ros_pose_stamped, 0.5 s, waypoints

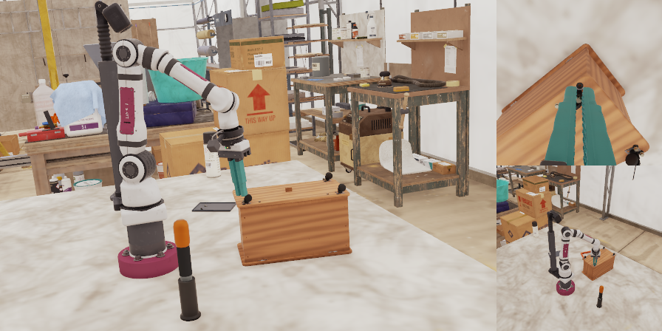R 255 -120 213, 10 5 -99, -61 79 -2, 6. Camera -60 -1504 608, 23 95 -22, 96 -25 -8
pose: {position: {x: 0.2546, y: -0.1196, z: 0.2134}, orientation: {x: -0.321, y: 0.945, z: 0.006, w: 0.057}}
gripper: {position: 0.0060}

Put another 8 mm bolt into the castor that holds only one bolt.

pose: {position: {x: 0.2537, y: -0.1206, z: 0.2019}, orientation: {x: -0.321, y: 0.946, z: 0.006, w: 0.057}}
gripper: {position: 0.0000}
